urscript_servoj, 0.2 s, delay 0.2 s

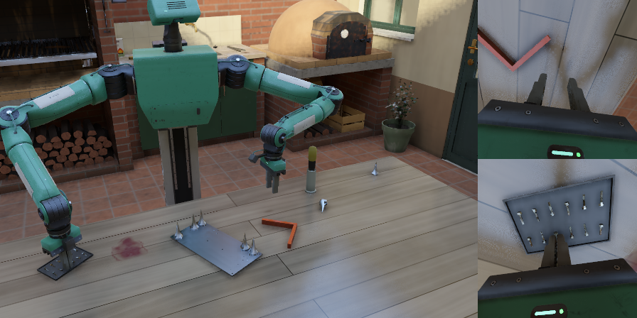R joints 74 58 -106 85 -97 60 -14, 578 -442 775, 0 0 -100, -69 73 0, 2. L joints 57 62 -75 122 70 -85 -21, 458 287 887, 0 -1 -100, -98 -19 1, 36. Torso joints 679. Base. Camera 1768 -148 1637, -88 21 -42, 24 97 -2
servoj([1.2978, 1.0179, -1.8561, 1.4781, -1.6863, 1.0425, -0.2437]) # right
rq_move(251) # right
servoj([1.0021, 1.0826, -1.3166, 2.1213, 1.2210, -1.4764, -0.3584]) # left
rq_move(171) # left
set_torso([0.679])
set_base([0.000, 0.000, 0.0000])

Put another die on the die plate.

servoj([1.2968, 1.0166, -1.8565, 1.4766, -1.6858, 1.0419, -0.2443]) # right
rq_move(255) # right
servoj([0.9351, 1.3025, -1.2582, 2.1003, 1.2843, -1.3827, -0.1908]) # left
set_base([0.000, 0.000, 0.0003])
